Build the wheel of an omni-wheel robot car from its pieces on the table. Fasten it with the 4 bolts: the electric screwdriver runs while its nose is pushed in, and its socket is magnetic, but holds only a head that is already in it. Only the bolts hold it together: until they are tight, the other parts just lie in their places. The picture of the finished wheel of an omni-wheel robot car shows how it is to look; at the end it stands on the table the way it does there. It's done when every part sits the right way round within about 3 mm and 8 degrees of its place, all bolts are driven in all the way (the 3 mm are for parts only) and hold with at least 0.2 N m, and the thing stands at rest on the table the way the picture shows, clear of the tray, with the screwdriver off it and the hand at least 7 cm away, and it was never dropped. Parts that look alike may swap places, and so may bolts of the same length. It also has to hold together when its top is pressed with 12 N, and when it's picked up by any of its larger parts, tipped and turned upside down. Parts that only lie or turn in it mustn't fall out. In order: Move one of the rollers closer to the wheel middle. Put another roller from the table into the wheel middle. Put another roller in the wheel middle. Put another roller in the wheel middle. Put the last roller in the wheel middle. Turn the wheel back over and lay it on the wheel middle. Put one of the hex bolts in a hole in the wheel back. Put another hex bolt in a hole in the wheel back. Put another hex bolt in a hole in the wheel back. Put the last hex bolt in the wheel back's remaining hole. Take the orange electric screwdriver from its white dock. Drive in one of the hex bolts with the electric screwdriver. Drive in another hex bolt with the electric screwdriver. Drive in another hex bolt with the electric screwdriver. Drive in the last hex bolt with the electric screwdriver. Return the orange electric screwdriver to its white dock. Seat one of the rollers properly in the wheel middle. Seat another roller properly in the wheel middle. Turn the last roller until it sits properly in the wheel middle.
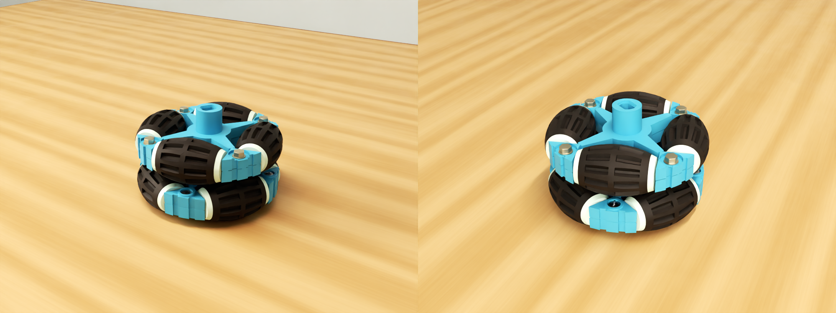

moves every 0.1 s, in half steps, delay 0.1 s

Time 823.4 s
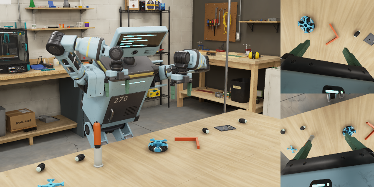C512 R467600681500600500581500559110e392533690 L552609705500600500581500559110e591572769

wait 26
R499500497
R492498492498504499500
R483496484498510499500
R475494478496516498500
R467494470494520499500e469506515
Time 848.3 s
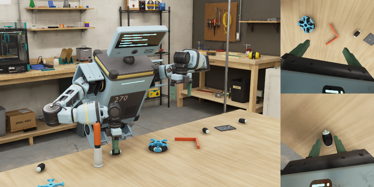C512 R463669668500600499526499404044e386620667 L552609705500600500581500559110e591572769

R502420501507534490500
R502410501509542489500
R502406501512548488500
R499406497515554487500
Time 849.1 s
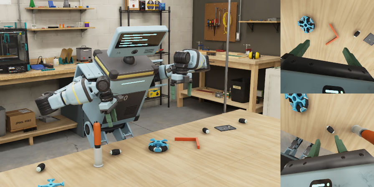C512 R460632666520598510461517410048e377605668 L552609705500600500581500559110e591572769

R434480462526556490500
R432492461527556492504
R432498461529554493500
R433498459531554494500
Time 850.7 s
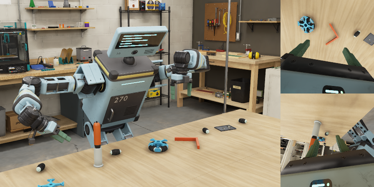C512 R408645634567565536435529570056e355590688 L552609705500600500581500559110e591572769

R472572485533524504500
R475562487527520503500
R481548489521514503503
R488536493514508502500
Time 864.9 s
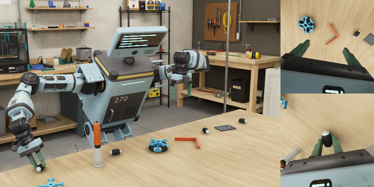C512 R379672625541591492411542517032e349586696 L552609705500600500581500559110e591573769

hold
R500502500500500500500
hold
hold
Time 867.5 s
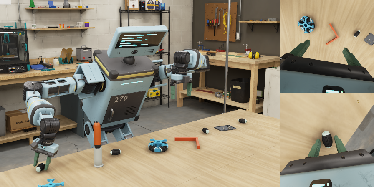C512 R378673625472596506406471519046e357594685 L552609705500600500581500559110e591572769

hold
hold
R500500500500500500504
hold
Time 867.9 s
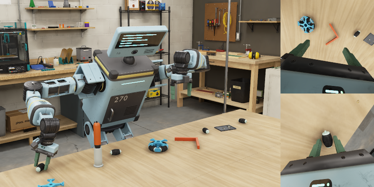C512 R378673625472596506406472519040e357594685 L552609705500600500581500559110e591572769

hold
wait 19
R500502500498500490500
R502502501495500476500
R502500501494500469500
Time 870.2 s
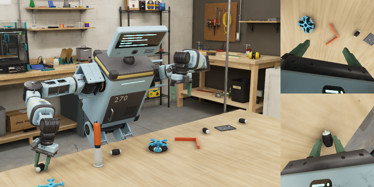C512 R378673625475597505405474519040e356594685 L552609705500600500581500559110e591572769

R503500499493500466500
R503500499493500466500
R503500499493500466500
R501500498493500466500
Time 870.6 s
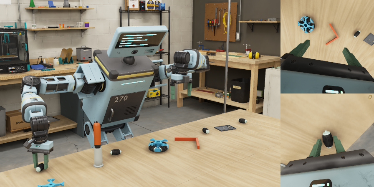C512 R379673625499600500402499519040e353588690 L552609705500600500581500559110e591572769

R500500500493500466500
R502500501494500464500
R500498500493500466500
R500498500493500471500
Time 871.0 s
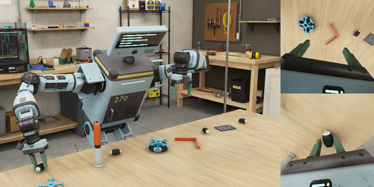C512 R379673625525597496405526519040e351585694 L552609705500600500581500559110e591572769

R500500500495500481500
R501500498498500490500
R501500498500500496500
R500500500
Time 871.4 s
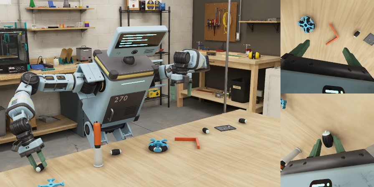C512 R379673624540591492410541517040e350585696 L552609705500600500581500559110e591572769

R499500502500500500460
hold
R500500500
hold
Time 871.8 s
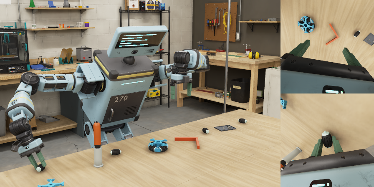C512 R379673625541591492411542517032e350585696 L552609705500600500581500559110e591572769

hold
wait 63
R500492500
R500474500
R503454503
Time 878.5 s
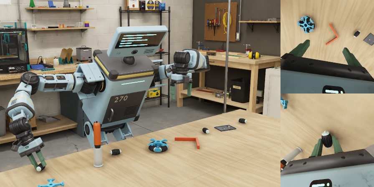C512 R379671624541591492411541517032e350585696 L552609705500600500581500559110e591572769

R514438513499498502500e491478526
R529436524
R550448541501498503500
R567462556
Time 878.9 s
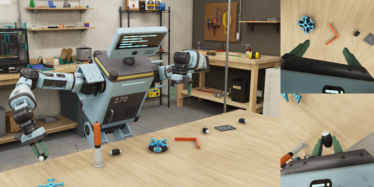C512 R384659628539592492410540517032e348580701 L552609705500600500581500559110e591573769

R577482562501498503500
R577496564501498503500e497476521
R576500566501496503500
R577500564501496503500
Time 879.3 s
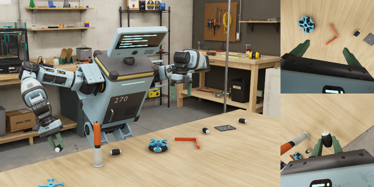C512 R400655642537593493409538515032e347572708 L552609705500600500581500559110e591573769

R578500567501498503500
R578498567500498504500e509484495
R577498564500496504500
R580500561501496503500
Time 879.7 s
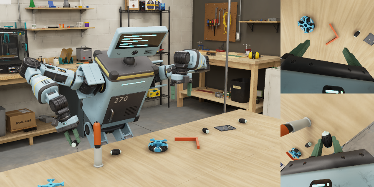C512 R417655657534594494407534513032e349567708 L552609705500600500581500559110e591573769

R584502557503498503500
R589502550502498505500e512546442
R592502540500496504500
R592500529501496503500
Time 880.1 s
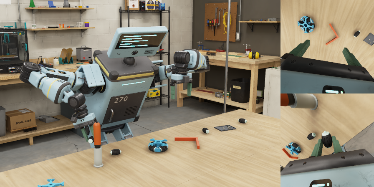C512 R436655669530595495406531511032e351571699 L552609705500600500581500559110e591573769

R589500522501498503500
R588502519501500503500
R591500521500498504500e587644420
R599500519
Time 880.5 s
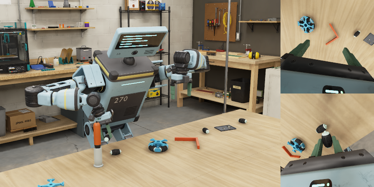C512 R456656675529596496405529510032e360599681 L552609705500600500581500559110e591573769

R604500517498496504500e631600431
R600502520500496504500e634572443
R601498518500498504500
R601500518501498503500
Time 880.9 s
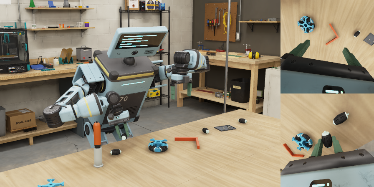C512 R478655679525597496404525507032e387622666 L552609705500600500581500559110e591573769

R599502517501498503500
R595502518501498503500
R586506518499498502500
R574510515499498502500e579504500
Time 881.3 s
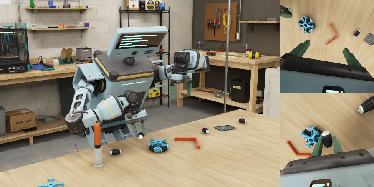C512 R500656683522597498403523506032e415630662 L552609705500600500581500559110e591573769

R556514512
R538516508
R518512504
hold
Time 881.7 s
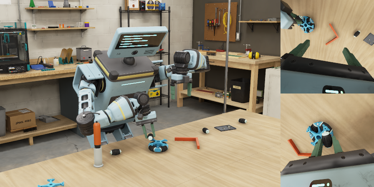C512 R511659685522598498403522505032e429631663 L552609705500600500581500559110e591573769

R500500500
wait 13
R499504502500502500500
R501508503500506500500
R501510503500510500500
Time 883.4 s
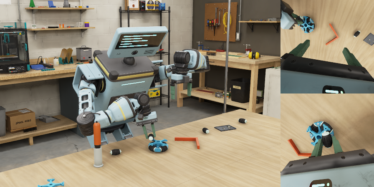C512 R511660685522598497403522506032e429632663 L552609705500600500581500559110e591573769

R501510503500508500500
R501508503500506500500
R501508503
R499508502
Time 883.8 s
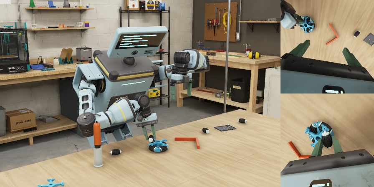C512 R511662686522598496403522512032e430633664 L552609705500600500581500559110e591573769

R500508500
R500508500
R500506500
R500506500
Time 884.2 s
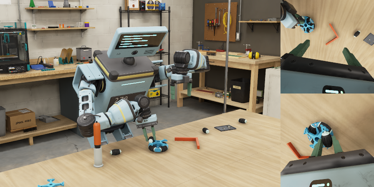C512 R511664686522598496403522512032e429634664 L552609705500600500581500559110e591573769

R500506500
R500506500
R500506500
hold
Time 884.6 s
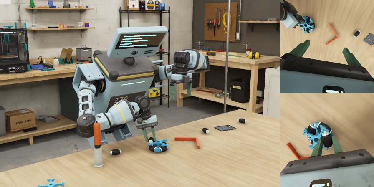C512 R512665686522598496403522512032e429635665 L552609705500600500581500559110e591573769

R500500500
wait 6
R500498500
hold
R500498500
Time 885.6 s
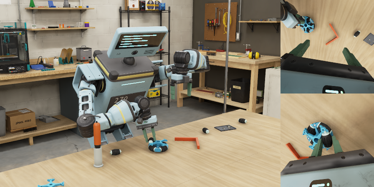C512 R512665686522598496403522512032e429635665 L552609705500600500581500559110e591573769

hold
R500502500
R498504499
R498504499
R500504500
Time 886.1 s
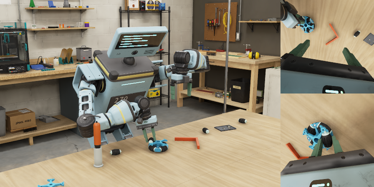C512 R511665686522598496403522512032e429635665 L552609705500600500581500559110e591573769

R500504500
R500500500
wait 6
R500500500500500500515
R500500500500500500507
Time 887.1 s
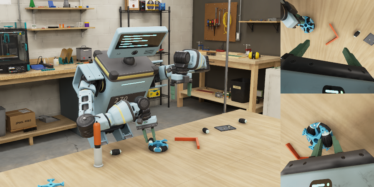C512 R511665686522598496403522512032e429635665 L552609705500600500581500559110e591573769

hold
hold
hold
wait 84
R500496500 L503502503
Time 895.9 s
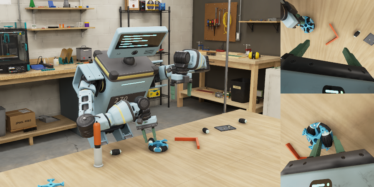C512 R511665686522598496403522512039e429635665 L552609705500600500581500559110e591573769

R496480500 L516506514501496498500
R489464500 L532512527502492496495e517496531
R479450497e490458478 L548518541505490493500
R467444494 L559520550506486492497
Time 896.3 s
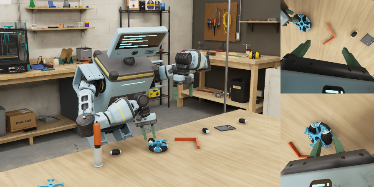C512 R510660686522598496403522512039e429633664 L557611710502600502578497562105e593573773

R450446485e457450479 L567524556504482491500
R434454475e431440478 L573528563506480487496e527502567
R424460469 L574528565506478485500
R419466465 L576526566506476485497e521506566
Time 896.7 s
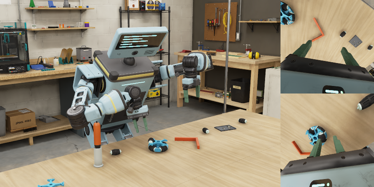C512 R498648682522597496403522512039e419621658 L572617723510599506568488572098e600574786

R418472464 L577528564507474484500e515498566
R416474463e403466516 L578528565505474483496e510492566
R416476463 L578530567505474483500
R418474462 L578528567504472480496
